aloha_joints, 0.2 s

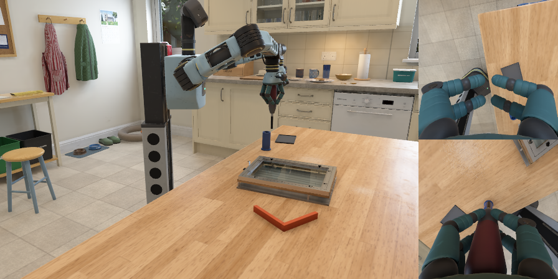R joints 122 26 -109 103 -65 79 42, 433 -56 240, 4 -1 -100, -88 -47 -3, 7, tips 19 -12 129, 19 12 129, -19 11 129, -19 -11 129. L joints 97 57 -84 86 93 -102 170, 517 327 242, 0 0 -100, 77 -64 0, 8, tips 19 12 109, 19 -12 109, -19 -12 109, -19 12 109. Torso joints 645. Base. Camera 198 -1501 485, -4 96 -28, 100 3 -1
[1.691, 0.988, -1.458, 1.500, 1.623, -1.786, 2.964, 0.07, 0.019, 0.012, 0.109, 0.019, -0.012, 0.109, -0.019, -0.012, 0.109, -0.019, 0.012, 0.109, 2.123, 0.448, -1.909, 1.800, -1.142, 1.387, 0.741, 0.06, 0.019, -0.012, 0.129, 0.019, 0.012, 0.129, -0.019, 0.011, 0.129, -0.019, -0.011, 0.129, 0.645, 0.000, 0.000, 0.000]

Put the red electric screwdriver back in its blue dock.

[1.691, 0.988, -1.458, 1.501, 1.623, -1.785, 2.964, 0.08, 0.019, 0.012, 0.108, 0.019, -0.013, 0.109, -0.019, -0.012, 0.109, -0.019, 0.012, 0.109, 2.119, 0.354, -1.867, 1.768, -1.112, 1.391, 0.777, 0.00, 0.017, -0.001, 0.124, 0.022, -0.007, 0.120, -0.016, -0.006, 0.121, -0.016, 0.008, 0.120, 0.645, 0.000, 0.000, 0.000]
